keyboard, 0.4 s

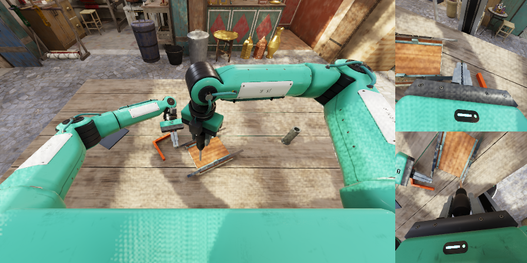R 12 382 264, 0 100 -1, 87 0 -50, 37. L -107 571 361, 22 47 -86, -96 -3 -27, 2. Base. Head 0 52. Camera 649, 0 79 61, 100 0 0

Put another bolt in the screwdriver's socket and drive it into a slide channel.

R> x9 L> d82 r5 s34 k13 l5 x2
